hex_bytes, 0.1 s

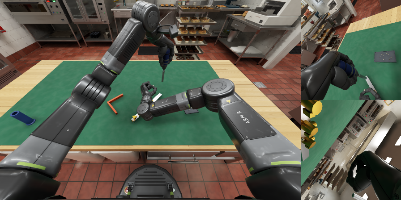R 23 429 490, 64 3 77, -77 0 64, 0, tips 19 41 106, 19 53 107, 6 45 66, -10 42 58, -22 41 53. L 73 263 475, 2 100 1, -71 2 -71, 26, tips 14 -27 124, 23 -67 125, 6 -68 125, -10 -43 56, -21 -42 51. Base. Head 0 46. Camera 591, 0 76 65, 100 0 0

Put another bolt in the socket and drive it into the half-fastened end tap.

800800800800800800FE7800800800800800800800800800800800800800800800800800800800800800E39800800800800800800800800800800800800800800800800800800800800
